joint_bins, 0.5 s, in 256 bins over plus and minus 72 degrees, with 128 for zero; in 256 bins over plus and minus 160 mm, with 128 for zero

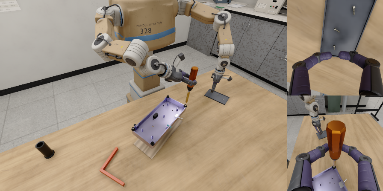R joints 77 25 -56 55 -68 23 130, 549 -79 326, 15 86 -48, 99 -17 0, 22, tips 0 -19 145, 0 19 146. L joints 84 22 -124 63 -53 9 -101, 458 292 33, 1 0 -100, 54 -84 0, 13, tips 0 15 131, 0 -14 131. Torso joints 547. Base. Camera 911 -528 717, -65 35 -68, 49 87 -2

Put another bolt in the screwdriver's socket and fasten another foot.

128 128 128 128 128 128 128 14 128 128 128 128 128 128 122 127 129 129 132 117 136 25 128 128 128 128 128 128 128 128 128 128
